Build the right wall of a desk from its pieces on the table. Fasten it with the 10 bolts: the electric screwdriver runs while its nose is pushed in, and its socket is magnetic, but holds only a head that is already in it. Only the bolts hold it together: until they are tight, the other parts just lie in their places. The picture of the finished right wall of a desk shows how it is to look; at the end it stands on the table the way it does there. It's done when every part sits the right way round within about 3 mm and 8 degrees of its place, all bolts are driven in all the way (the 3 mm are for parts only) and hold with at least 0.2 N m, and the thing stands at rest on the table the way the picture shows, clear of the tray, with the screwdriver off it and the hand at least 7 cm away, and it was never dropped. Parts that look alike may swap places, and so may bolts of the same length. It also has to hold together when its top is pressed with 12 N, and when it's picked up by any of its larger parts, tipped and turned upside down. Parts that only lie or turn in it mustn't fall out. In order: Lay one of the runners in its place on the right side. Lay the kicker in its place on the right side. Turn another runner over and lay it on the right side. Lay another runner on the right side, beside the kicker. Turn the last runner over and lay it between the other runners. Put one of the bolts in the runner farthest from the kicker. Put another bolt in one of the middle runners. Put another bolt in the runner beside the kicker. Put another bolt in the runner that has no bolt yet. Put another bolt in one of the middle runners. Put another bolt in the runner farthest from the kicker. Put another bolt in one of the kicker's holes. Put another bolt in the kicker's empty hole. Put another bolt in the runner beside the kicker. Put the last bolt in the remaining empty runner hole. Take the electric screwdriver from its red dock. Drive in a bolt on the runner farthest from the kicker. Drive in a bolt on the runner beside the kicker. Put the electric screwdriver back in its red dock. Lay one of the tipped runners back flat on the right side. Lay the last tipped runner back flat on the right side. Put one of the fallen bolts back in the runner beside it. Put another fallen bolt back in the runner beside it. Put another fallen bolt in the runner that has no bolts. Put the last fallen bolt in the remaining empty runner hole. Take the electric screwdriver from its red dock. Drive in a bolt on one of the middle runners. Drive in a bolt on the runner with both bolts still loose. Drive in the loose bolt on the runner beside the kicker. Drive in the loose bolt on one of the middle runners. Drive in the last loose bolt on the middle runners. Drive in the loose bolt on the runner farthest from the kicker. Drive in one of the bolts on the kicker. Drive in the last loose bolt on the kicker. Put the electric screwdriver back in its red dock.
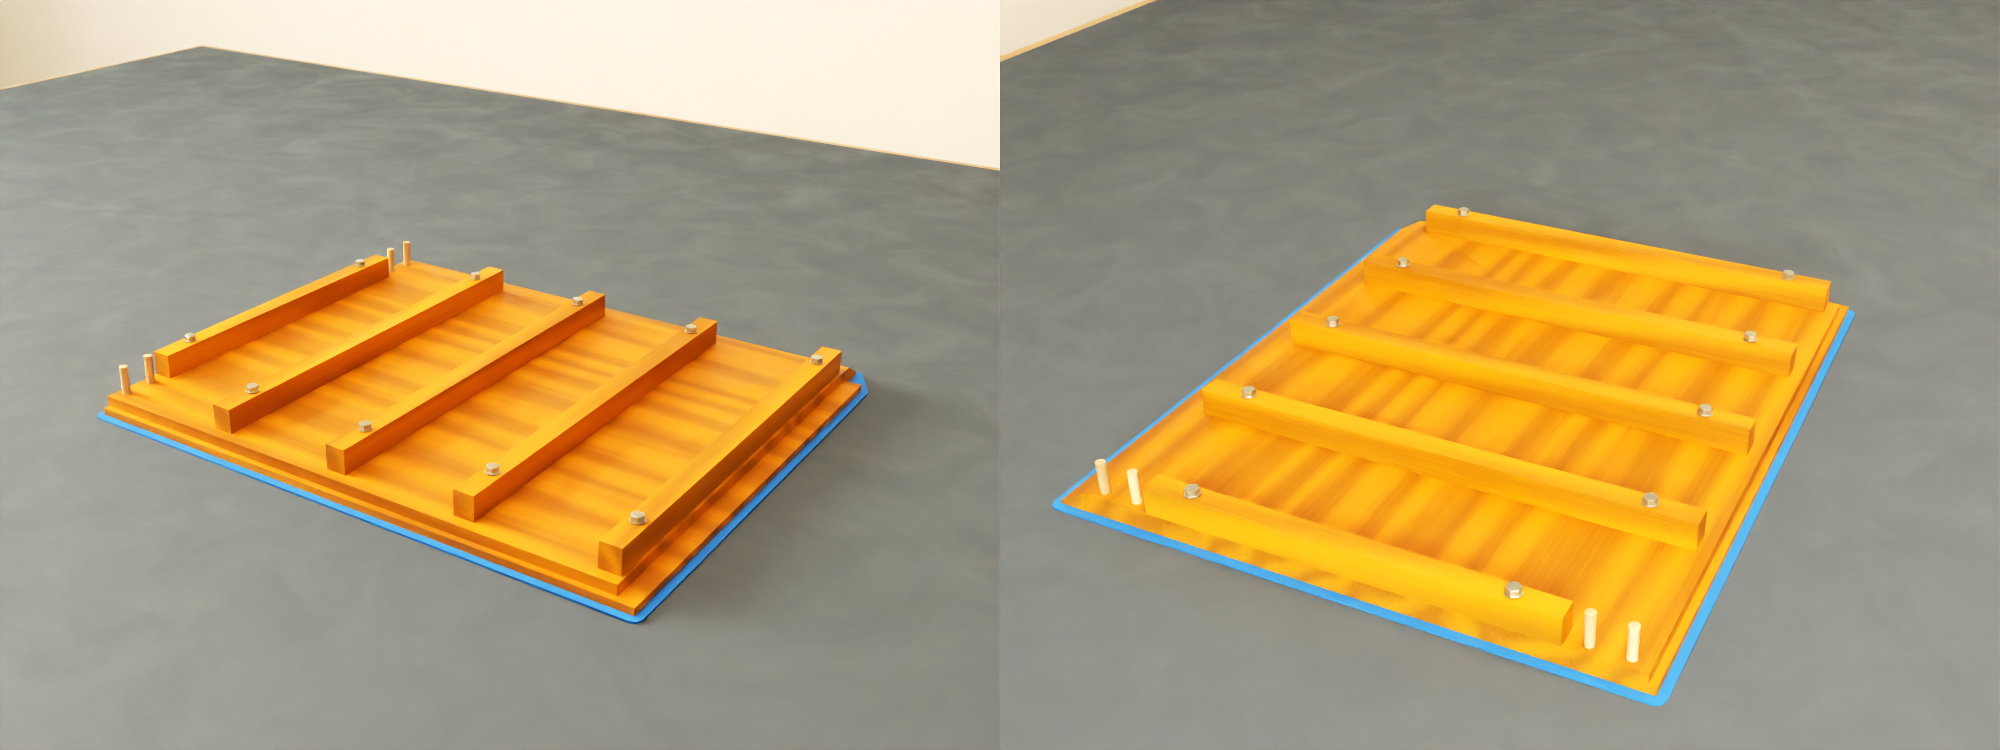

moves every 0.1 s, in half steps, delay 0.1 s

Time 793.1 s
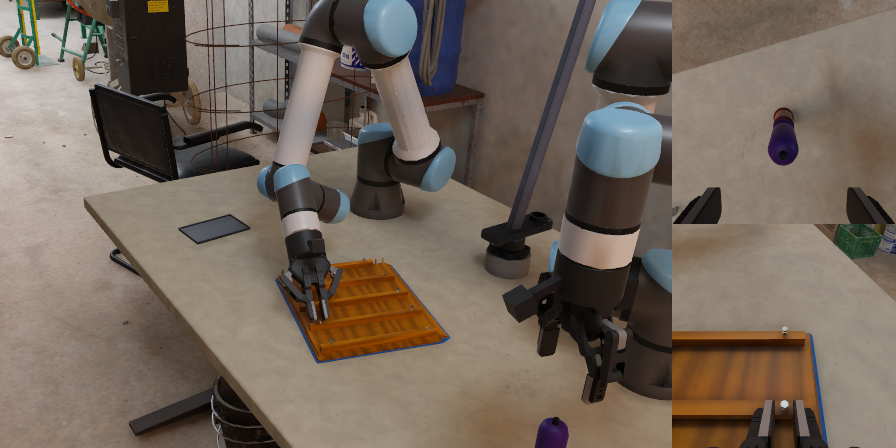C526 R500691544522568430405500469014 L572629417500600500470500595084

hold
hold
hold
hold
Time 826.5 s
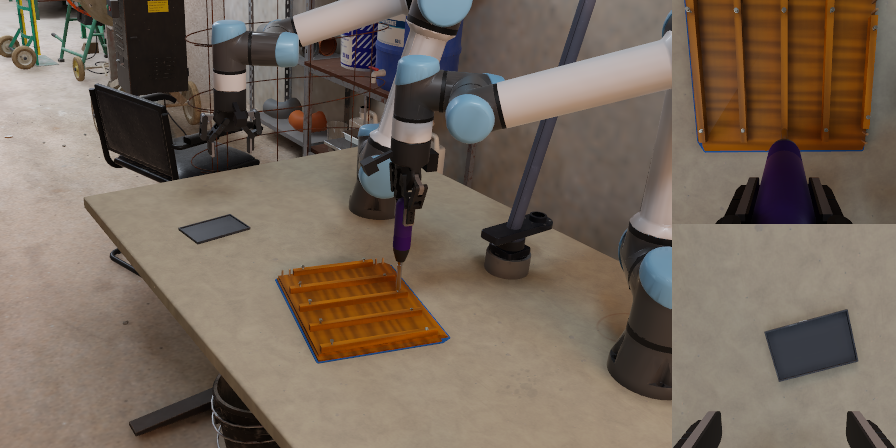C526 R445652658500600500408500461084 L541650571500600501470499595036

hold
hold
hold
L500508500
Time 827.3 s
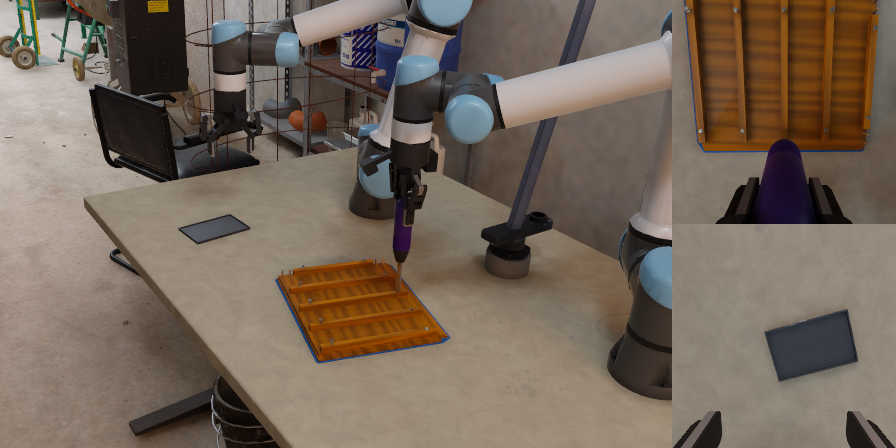C526 R445652658500600500408500461084 L540650572500600501470499595036

hold
L501508499
hold
L501506499
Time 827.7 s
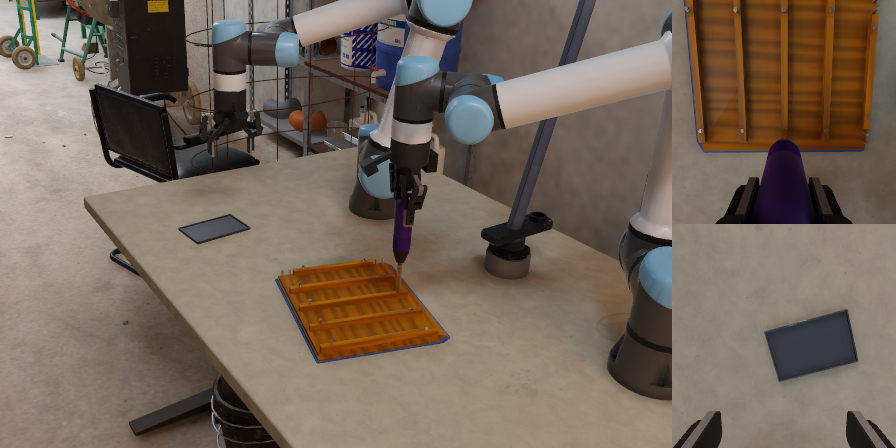C526 R445652658500600500408500461084 L540650572500600501470499595036

hold
hold
hold
L501508499
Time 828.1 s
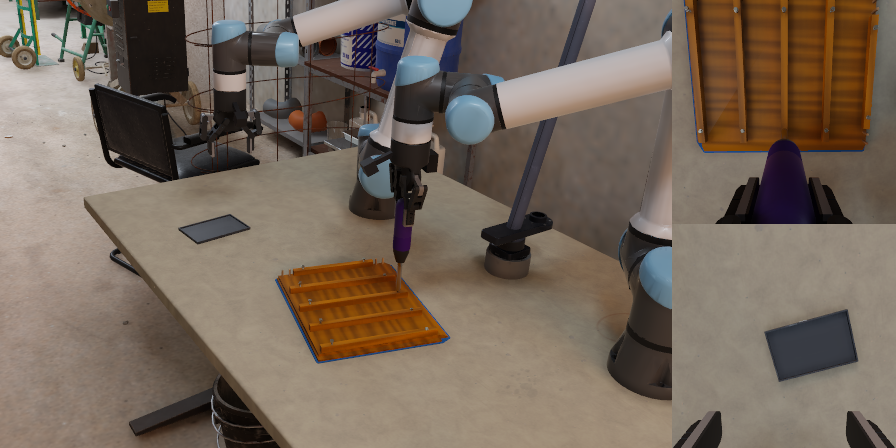C526 R445652658500600500408500461084 L541650571500600501470499595036

hold
hold
hold
hold
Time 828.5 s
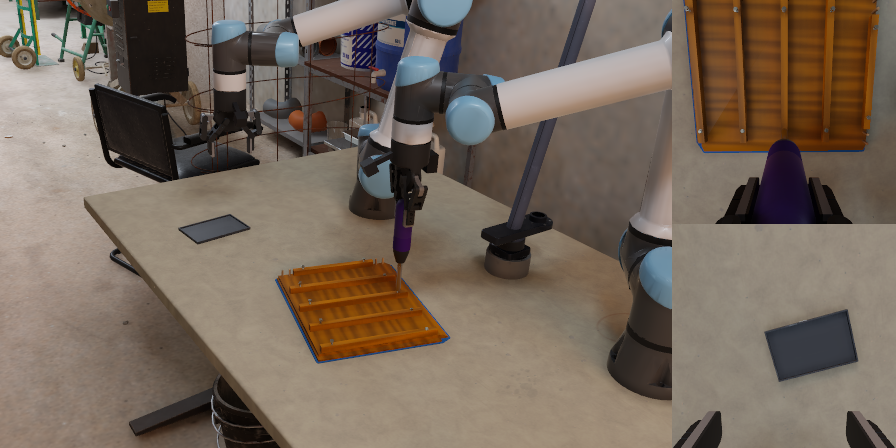C526 R445652658500600500408500461084 L541650571500600501470499595036

hold
hold
hold
L500508500
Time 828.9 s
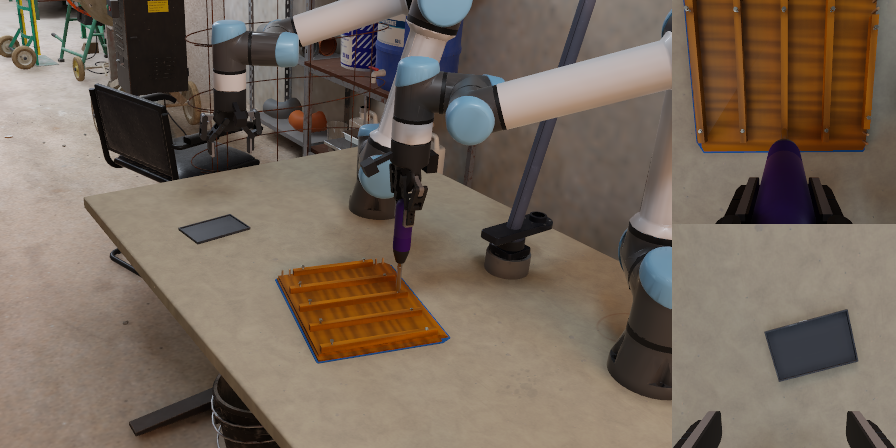C526 R445652658500600500408500461084 L541650571500600501470499595036

hold
hold
hold
hold
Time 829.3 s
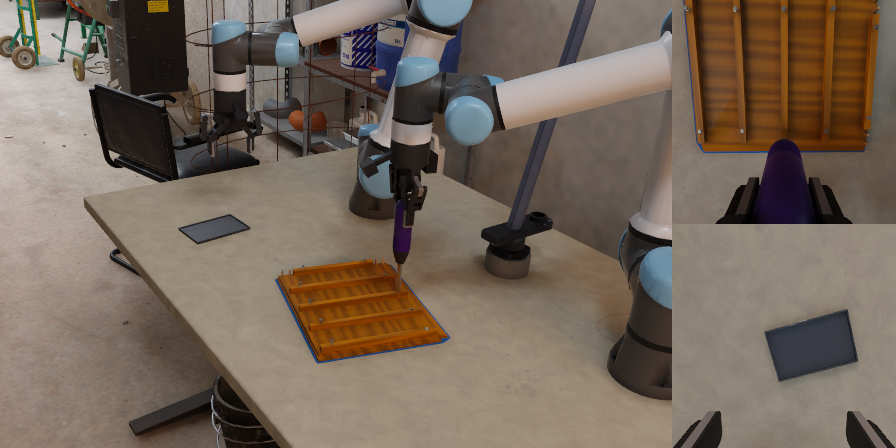C526 R445652658500600500408500461084 L540651572500600501470499595036

hold
hold
hold
hold
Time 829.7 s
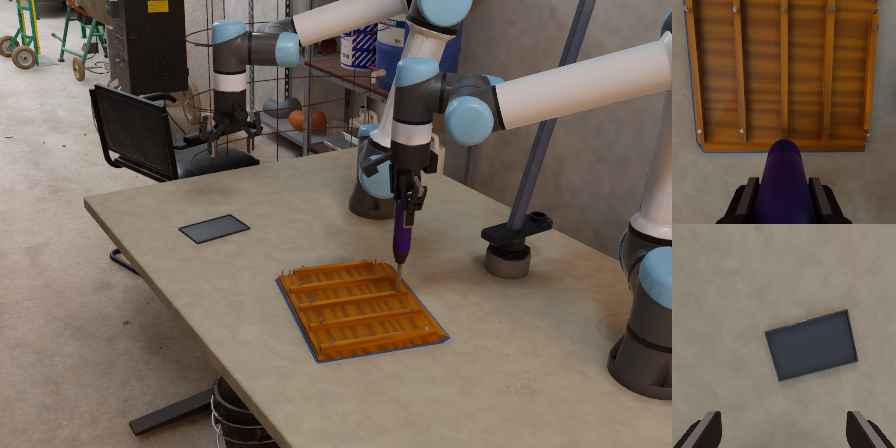C526 R445652658500600500408500461084 L540651572500600501470499595036

L501508499
hold
hold
hold
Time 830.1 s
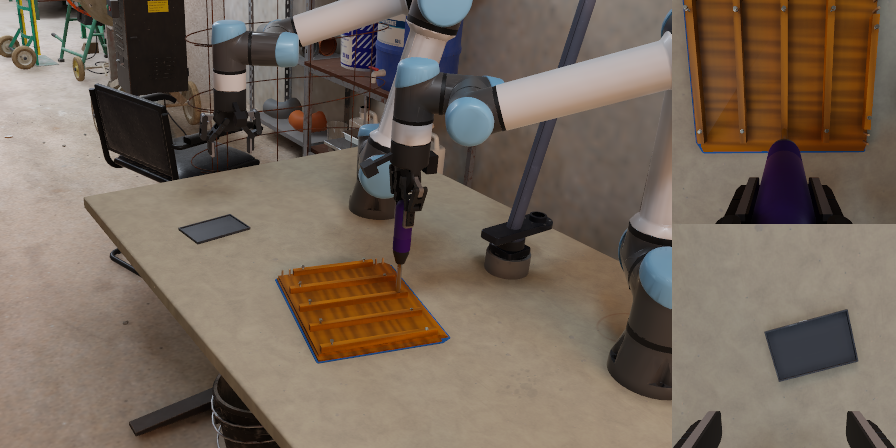C526 R445652658500600500408500461084 L541651572500600501470499595036

hold
hold
hold
hold
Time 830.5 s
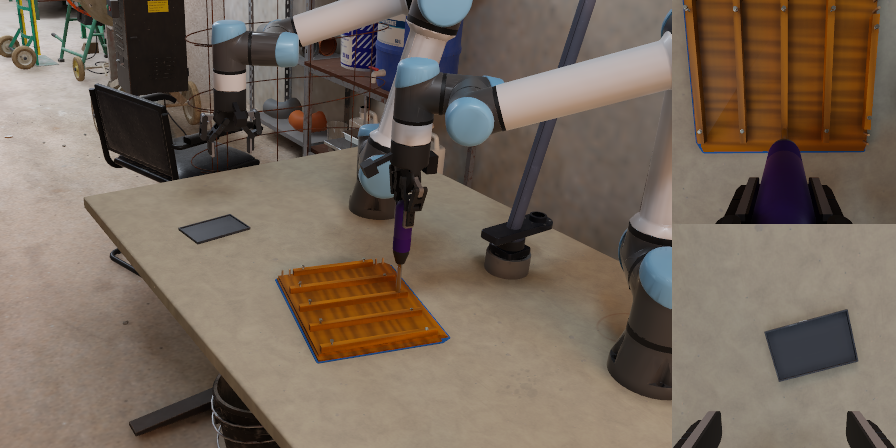C526 R445652658500600500408500461084 L541651572500600501470499595036

hold
hold
L501508499
hold
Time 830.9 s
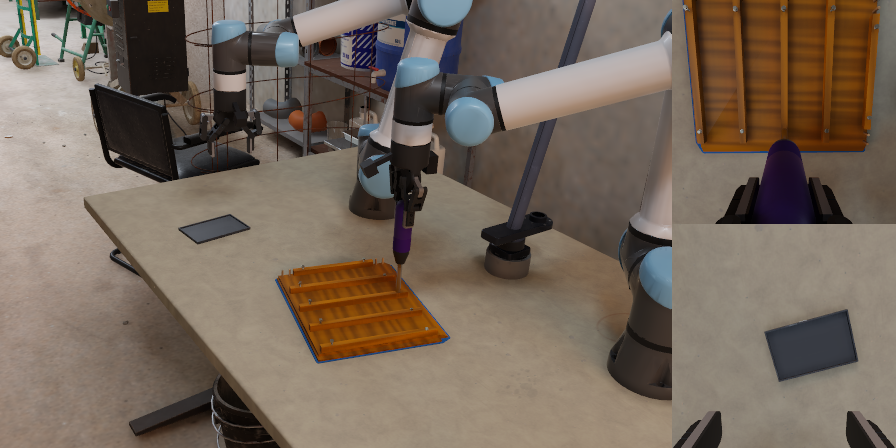C526 R445652658500600500408500461084 L541651572500600501469499595036

hold
hold
hold
hold
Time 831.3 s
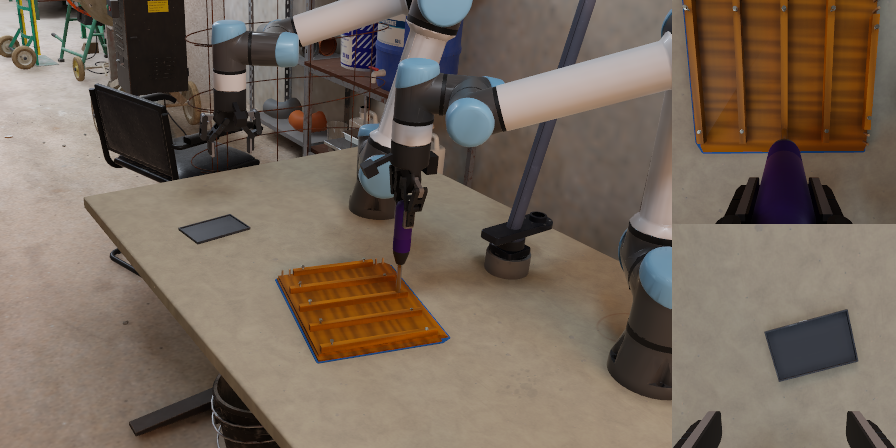C526 R445652658500600500408500461084 L541651572500600501470499595036

hold
hold
hold
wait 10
L500504500
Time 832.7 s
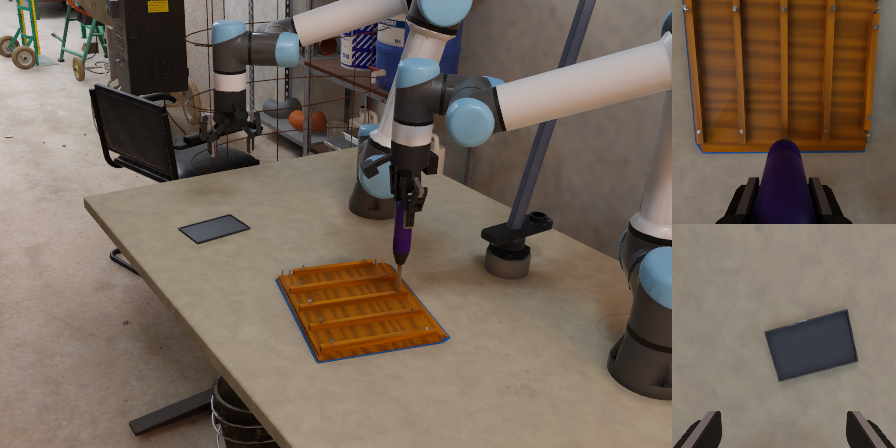C526 R445652658500600500408500461084 L541651572500600501470499595036

L500502500
L500498497
L500490497
L499478499
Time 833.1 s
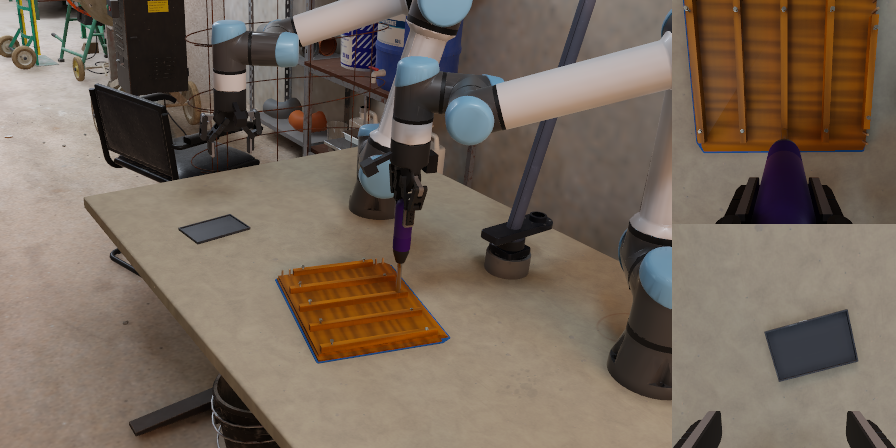C526 R445652658500600500408500461084 L540650571500600501470499595036

L494464500
L483460502
L466468501
L448478501
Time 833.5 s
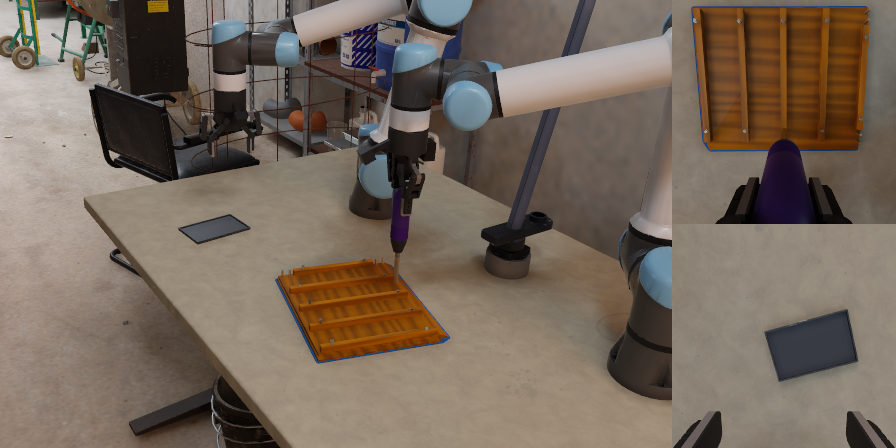C526 R445652658500600500408500461084 L538644572500600500470500595036

L430488503
L419498505
L415500503
L413498502
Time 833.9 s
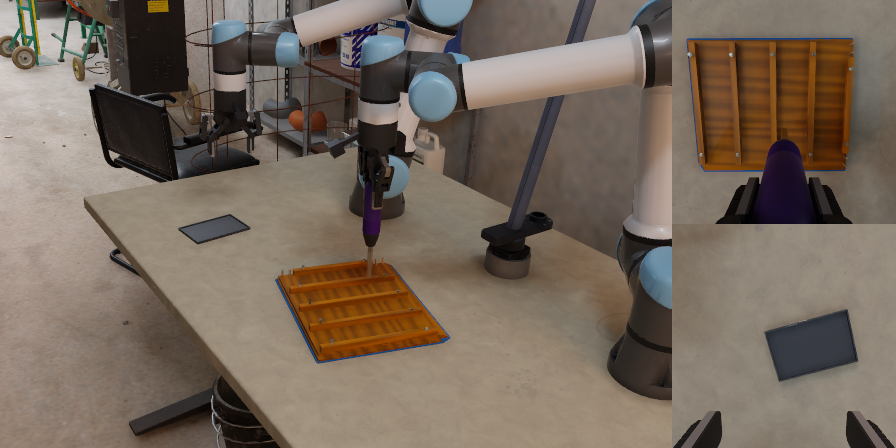C526 R445652658500600500408500461084 L522642572501600500470500595036

L412498500
L413500502
L415498503
L419496505
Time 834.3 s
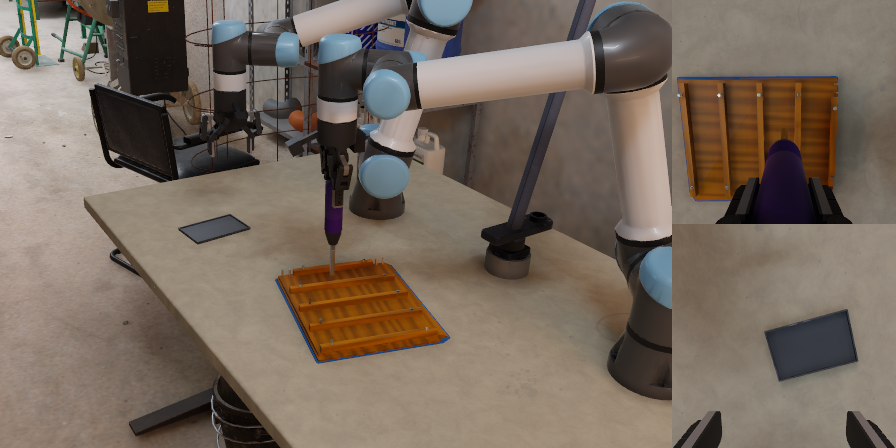C526 R445652658500600500408500461084 L503642573501600500470500595036

L429496504
L446498502
L464498502
L482498500
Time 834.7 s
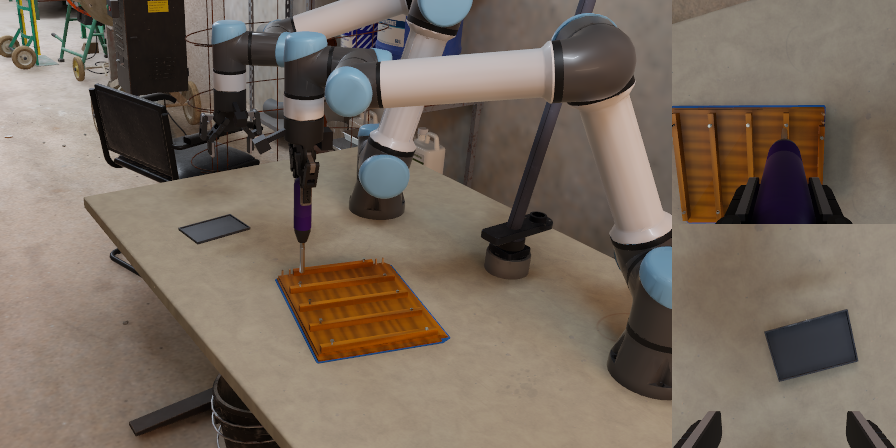C526 R445652658500600500408500461084 L489642574500600500470500595036

hold
L499498499
hold
hold
hold
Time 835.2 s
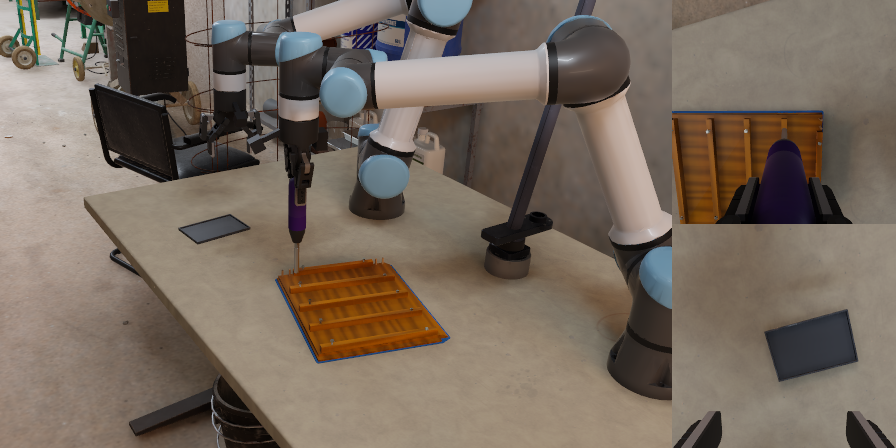C526 R445652658500600500408500461084 L488642574500600501470499595036

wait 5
L501498501
L501502501
L504508502
L507516502
L508518501
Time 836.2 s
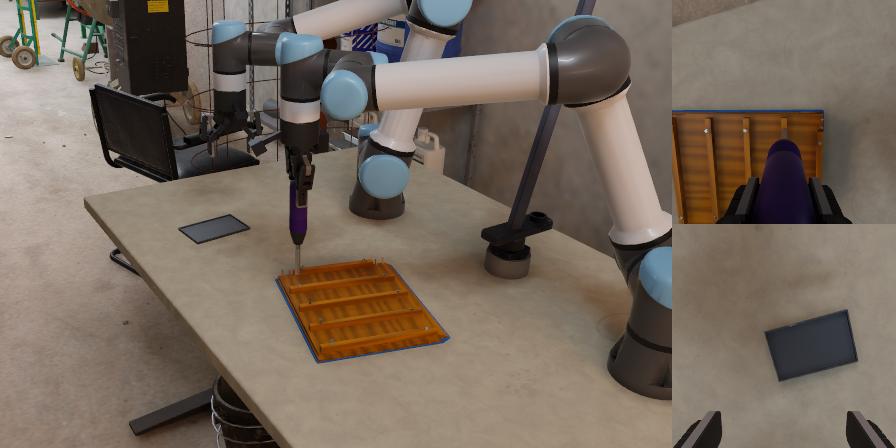C526 R445652658500600500408500461084 L489643574500600501470500595036

L508516501
L506510500
L503508500
hold
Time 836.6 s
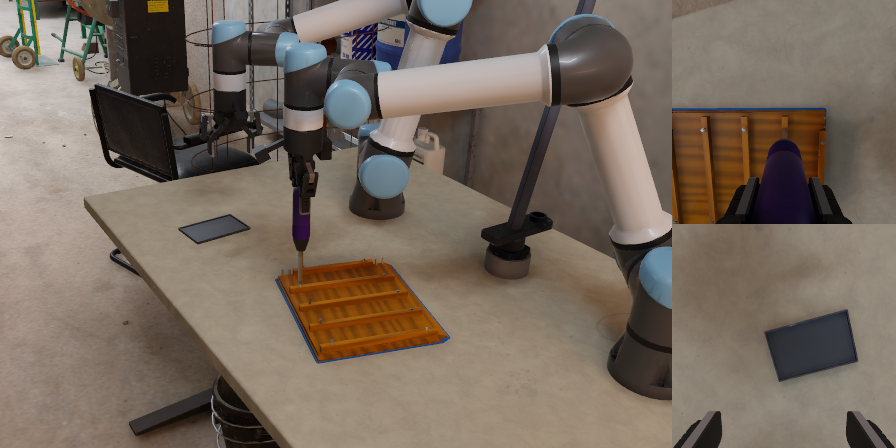C526 R445652658500600500408500461084 L490647574500600501470499595036

hold
hold
L500498500
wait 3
L500500500
L500504500
L500506500
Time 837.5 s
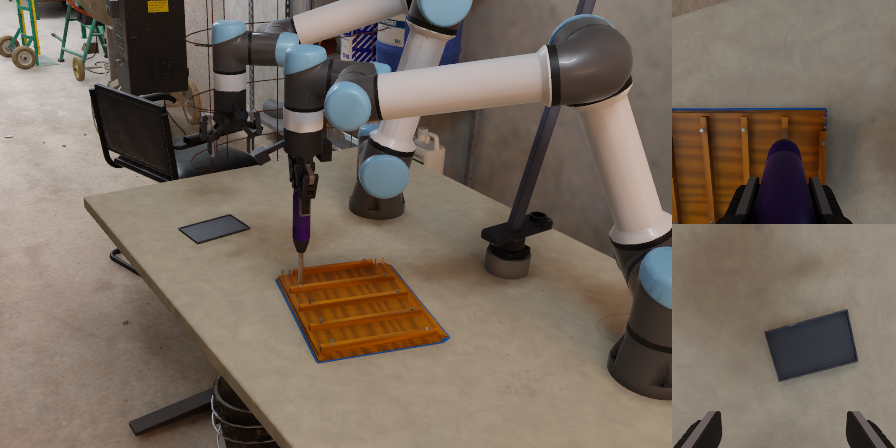C526 R445652658500600500408500461084 L490648574500600501470499595036

L500508500
hold
hold
L500506500
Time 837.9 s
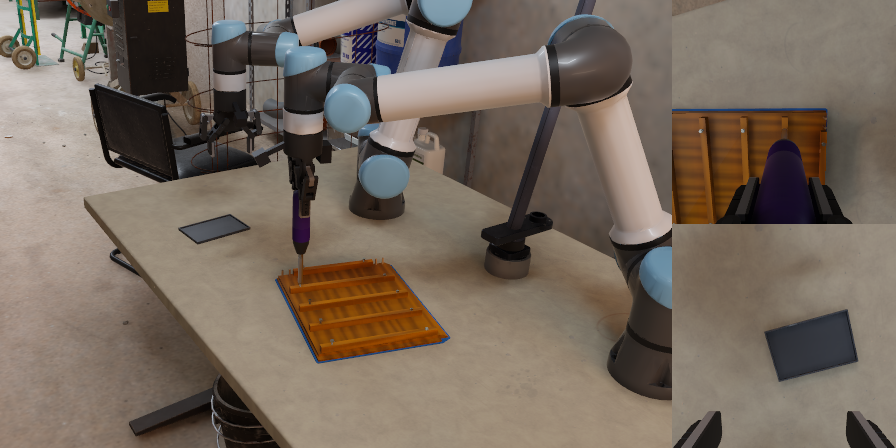C526 R445652658500600500408500461084 L490648574500600501470499595036

L500508500
hold
L501506499
L501508499
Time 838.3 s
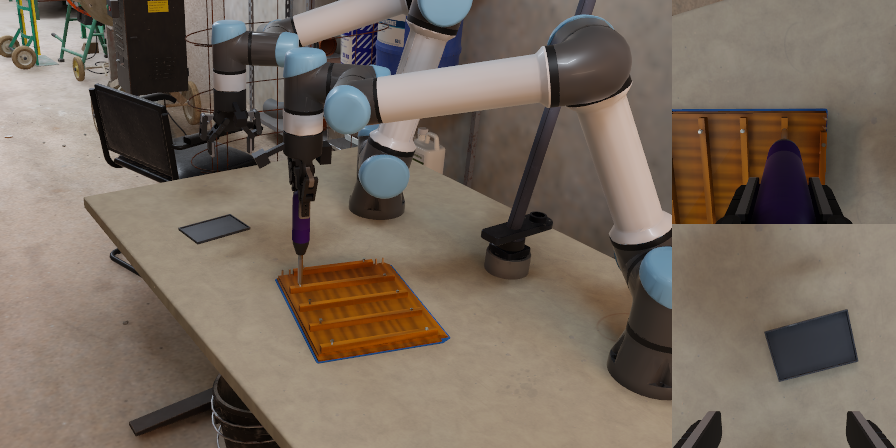C526 R445652658500600500408500461084 L490649574500600500470499595036

hold
hold
L500508500
hold
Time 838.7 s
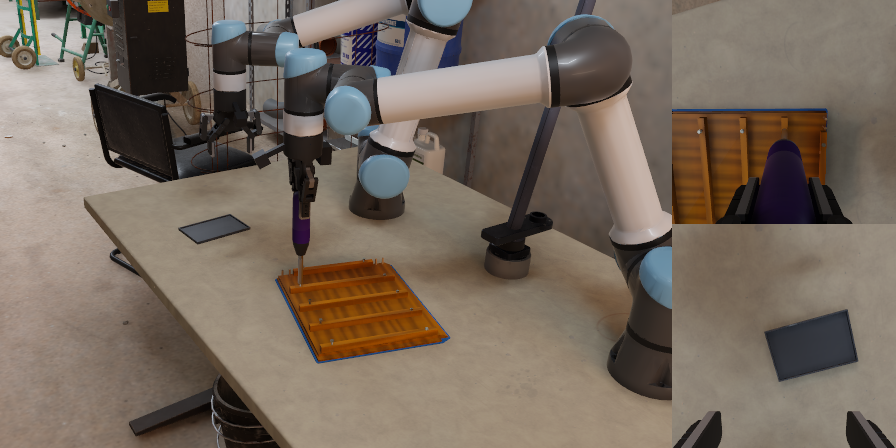C526 R445652658500600500408500461084 L490649574500600501470499595036

hold
hold
L501508499
hold
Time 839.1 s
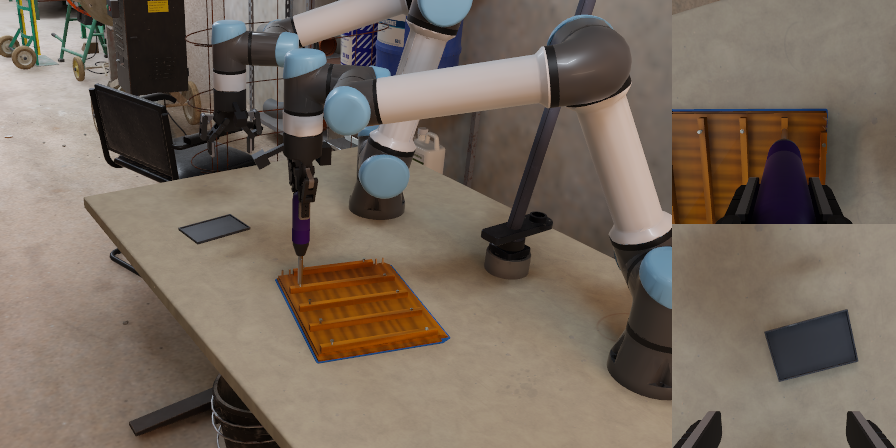C526 R445652658500600500408500461084 L490649574500600501470499595036

L500508500
hold
hold
L501508499
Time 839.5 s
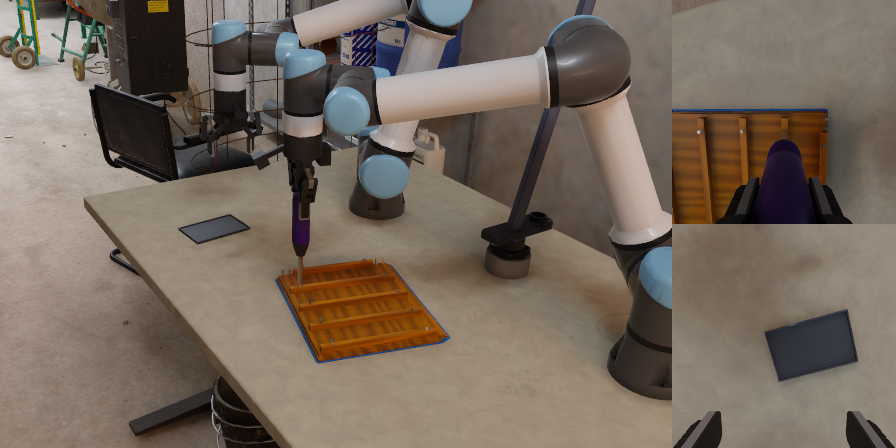C526 R445652658500600500408500461084 L490650574500600501470499595036

hold
hold
L500508500
hold
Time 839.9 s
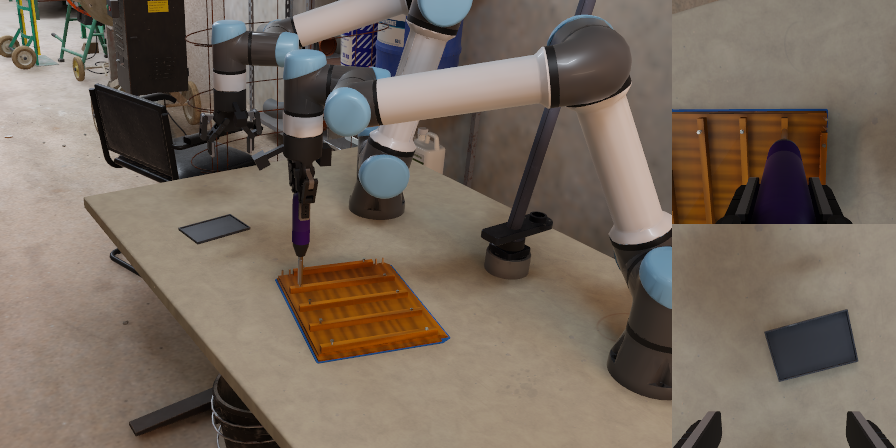C526 R445652658500600500408500461084 L490650574500600501470499595036

hold
hold
hold
L501508499
